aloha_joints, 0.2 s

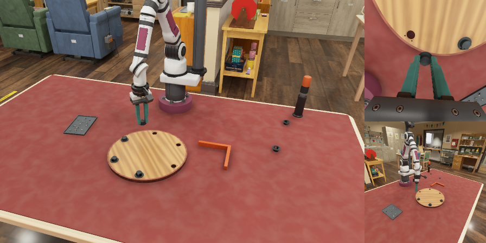R joints 11 24 131 -13 31 124, 278 -62 67, -5 -3 -100, 67 -75 -1, 21. Camera 1225 368 724, -81 -22 -54, -27 96 1
[0.190, 0.423, 2.288, -0.221, 0.545, 2.159, 0.26]

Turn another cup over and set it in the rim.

[0.122, 0.420, 2.292, -0.189, 0.553, 2.368, 0.19]
